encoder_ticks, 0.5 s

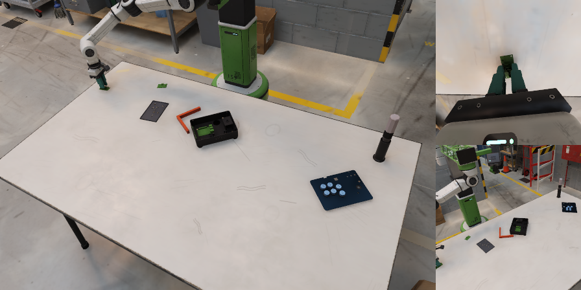R joints 93 80 -117 57 -84 62 -137, 602 -507 790, 0 1 -100, 98 21 0, 17. Torso joints 447. Base. Camera 1588 932 1897, -56 -40 -73, -50 86 -9
3101,2956,718,2693,1096,2757,489,17,447,0,0,2048

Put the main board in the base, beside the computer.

3096,2946,715,2681,1093,2750,484,17,447,0,0,2048
